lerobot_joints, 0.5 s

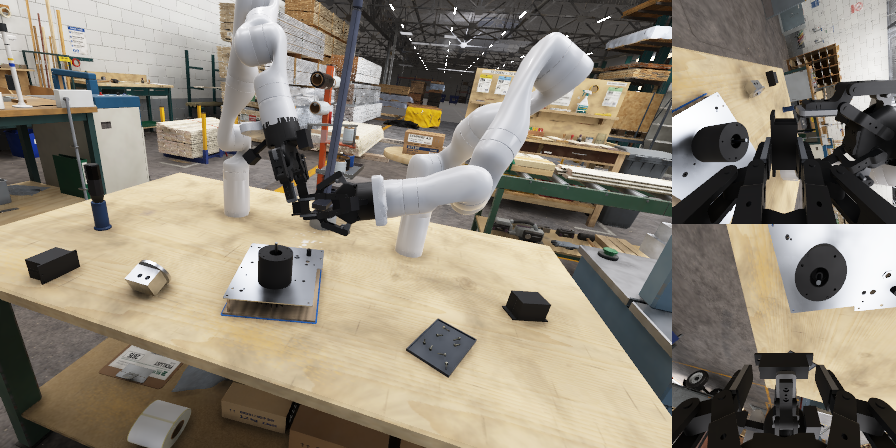R joints 53 24 22 89 -29 46 -105, 492 84 282, 23 41 -88, -97 0 -25, 69. L joints -40 47 -43 110 -59 54 64, 495 118 259, 8 -96 -27, -24 -29 93, 25. Camera 1110 327 501, -89 -22 -39, -28 95 10
{"right_j1.pos": 53.5, "right_j2.pos": 24.2, "right_j3.pos": 22.2, "right_j4.pos": 88.8, "right_j5.pos": -29.3, "right_j6.pos": 46.0, "right_j7.pos": -105.4, "right_grip.pos": 81, "left_j1.pos": -39.5, "left_j2.pos": 47.4, "left_j3.pos": -42.7, "left_j4.pos": 110.3, "left_j5.pos": -59.4, "left_j6.pos": 54.1, "left_j7.pos": 63.7, "left_grip.pos": 30}

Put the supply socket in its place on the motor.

{"right_j1.pos": 53.1, "right_j2.pos": 25.8, "right_j3.pos": 21.4, "right_j4.pos": 89.2, "right_j5.pos": -30.4, "right_j6.pos": 43.9, "right_j7.pos": -104.5, "right_grip.pos": 81, "left_j1.pos": -39.5, "left_j2.pos": 47.4, "left_j3.pos": -42.7, "left_j4.pos": 110.3, "left_j5.pos": -59.4, "left_j6.pos": 54.1, "left_j7.pos": 63.8, "left_grip.pos": 0}
